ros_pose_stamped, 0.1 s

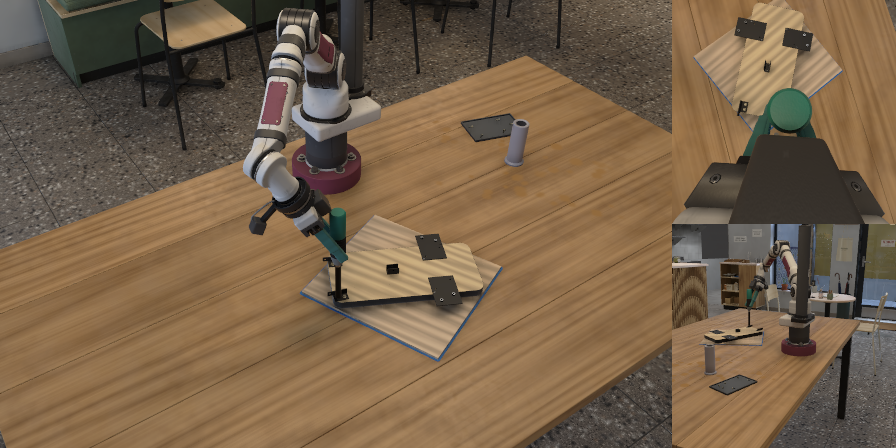R 390 -225 162, 18 47 -86, 94 -35 0, 30. Camera 1183 -754 1045, -63 42 -65, 55 83 0
pose: {position: {x: 0.3899, y: -0.2251, z: 0.1622}, orientation: {x: -0.794, y: -0.549, z: -0.215, w: 0.148}}
gripper: {position: 0.0297}

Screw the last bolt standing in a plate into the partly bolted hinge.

pose: {position: {x: 0.3885, y: -0.2254, z: 0.1612}, orientation: {x: -0.794, y: -0.550, z: -0.212, w: 0.148}}
gripper: {position: 0.0003}
